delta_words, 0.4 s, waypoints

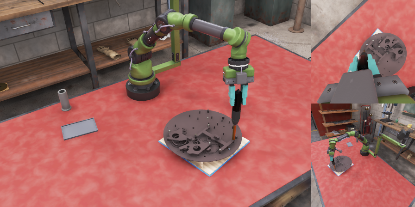R 244 679 917, 2 97 -23, -100 1 -5, 28. Camera 917, -4 59 81, 100 6 0

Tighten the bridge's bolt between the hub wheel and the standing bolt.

R right 1 down 4 tipleft 1 close 28
